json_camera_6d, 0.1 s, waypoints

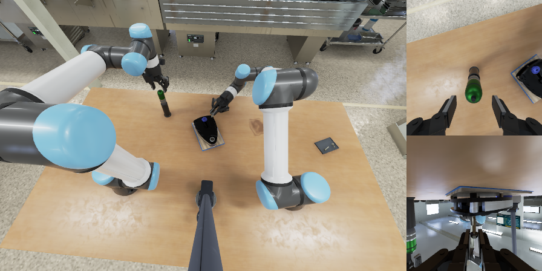R 66 -147 953, -64 73 -25, 76 55 -34, 13. L -235 -254 830, 0 47 88, 94 30 -16, 60. Camera 846, 0 -48 -88
{"right": {"position": [0.066, -0.147, 0.953], "rotation": [0.110, 0.409, 0.906, 0.759, 0.554, -0.342], "gripper": 0.013}, "left": {"position": [-0.235, -0.254, 0.830], "rotation": [0.337, -0.830, 0.445, 0.942, 0.297, -0.158], "gripper": 0.060}}

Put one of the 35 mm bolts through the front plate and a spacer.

{"right": {"position": [0.066, -0.142, 0.960], "rotation": [0.106, 0.409, 0.907, 0.759, 0.556, -0.339], "gripper": 0.000}, "left": {"position": [-0.235, -0.254, 0.831], "rotation": [0.338, -0.829, 0.446, 0.941, 0.297, -0.162], "gripper": 0.060}}
